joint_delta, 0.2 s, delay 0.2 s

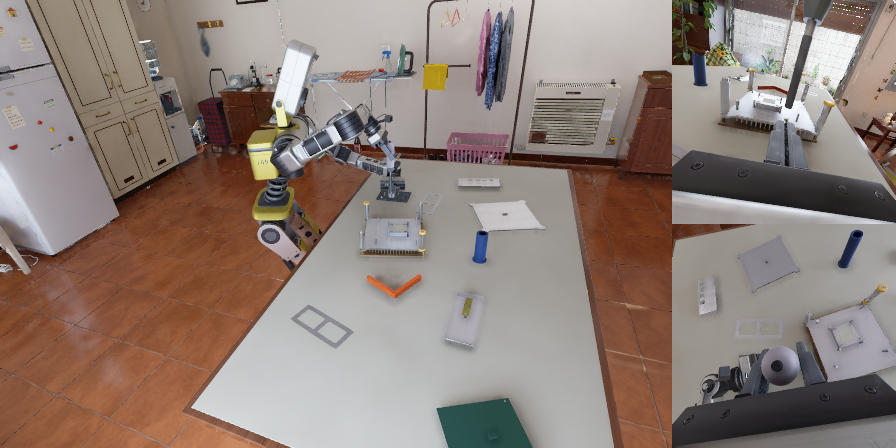R joints 121 23 -103 113 -99 86 -77, 459 -73 277, 55 -15 -82, -26 -97 0, 35. L joints 41 19 -54 66 -48 65 -96, 454 -48 85, -18 -98 -6, -98 18 1, 2. Torso joints 359. Base. Camera 296 -1560 873, -6 85 -52, 100 1 -9

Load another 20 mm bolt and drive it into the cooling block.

R496483502486500501503480 L500500500500500500500502 B500500500
